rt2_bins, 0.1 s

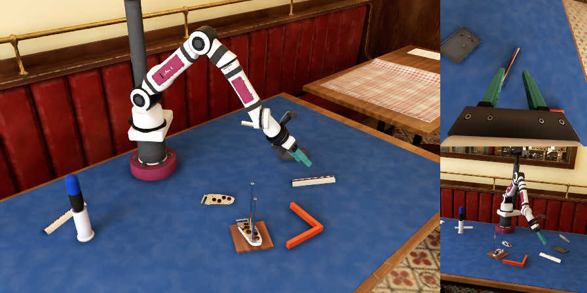R 531 -62 103, 61 26 -75, 56 -81 18, 40. Camera 354 -1134 804, -8 85 -52, 100 9 0

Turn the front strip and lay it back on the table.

0 134 132 124 134 131 114 128
